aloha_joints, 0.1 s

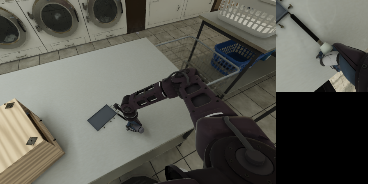R joints 66 34 -113 88 82 -63 125, 375 -107 19, -42 55 -72, 15 -75 -65, 0, tips 30 53 86, 16 30 60, 5 28 60, -7 25 55, -18 24 55. Torso joints 743. Base. Head -26 51. Camera 119 -35 698, 56 -27 -78, -44 -90 0
[1.150, 0.593, -1.964, 1.534, 1.426, -1.091, 2.190, 0.00, 0.030, 0.053, 0.086, 0.016, 0.030, 0.060, 0.005, 0.028, 0.060, -0.007, 0.025, 0.055, -0.018, 0.024, 0.055, 0.743, 0.000, 0.000, 0.000, -0.450, 0.897]

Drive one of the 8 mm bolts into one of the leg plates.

[1.138, 0.610, -1.940, 1.522, 1.471, -1.075, 2.149, 0.00, 0.028, 0.056, 0.085, 0.018, 0.039, 0.044, 0.005, 0.036, 0.048, -0.009, 0.036, 0.047, -0.018, 0.033, 0.039, 0.743, 0.000, 0.000, 0.000, -0.448, 0.897]
